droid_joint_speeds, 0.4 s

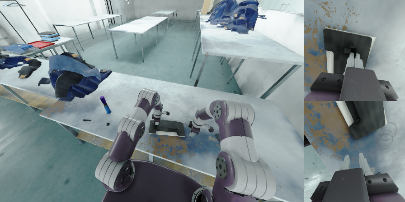R joints -5 31 30 90 0 29 -80, 462 -151 120, 0 0 -100, 100 -8 0, 30. L joints -7 64 3 86 0 28 110, 515 136 35, -1 0 -100, 97 22 0, 6. Torso joints 717. Base. Camera 21 25 835, 67 22 -71, 31 -95 0

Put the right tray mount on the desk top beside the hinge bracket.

[0.00, 0.00, 0.00, 0.00, 0.00, 0.00, 0.00, 0.68, 0.00, -0.32, -0.04, 0.17, 0.00, 0.19, -0.01, 0.91, 0.000, 0.000, 0.000, 0.000]
